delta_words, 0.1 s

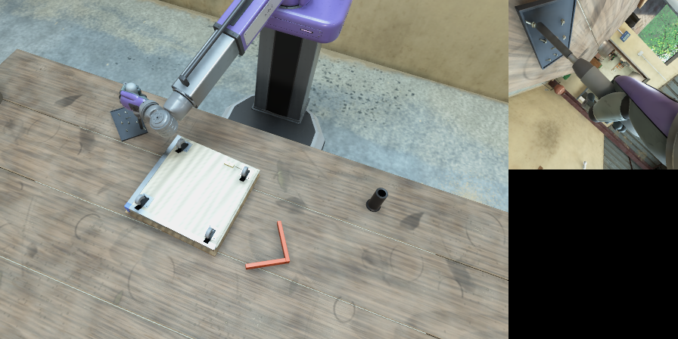R -345 946 910, -9 5 100, -98 16 -9, 0, tips 35 64 102, 19 32 74, 6 29 74, -8 26 69, -20 27 71. Base. Camera 1107, 5 85 53, 100 -5 0

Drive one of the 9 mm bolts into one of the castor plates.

R right 3 away 1 tipright 1 open 1t498501499i501500499m500500501r499503484l502499477
